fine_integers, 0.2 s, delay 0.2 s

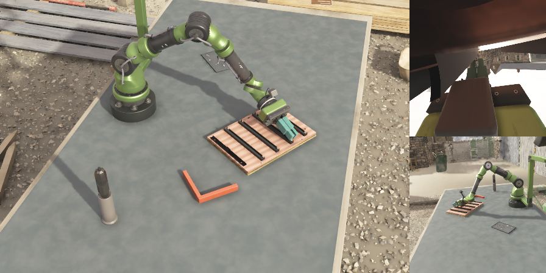R 596 -46 51, 75 -54 -38, 59 81 0, 5. Camera 716 -1380 1203, -23 71 -66, 96 29 -2
59600,-4623,5106,6169,18906,-4119,537

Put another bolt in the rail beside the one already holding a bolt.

59481,-4644,4691,6175,18906,-4129,482
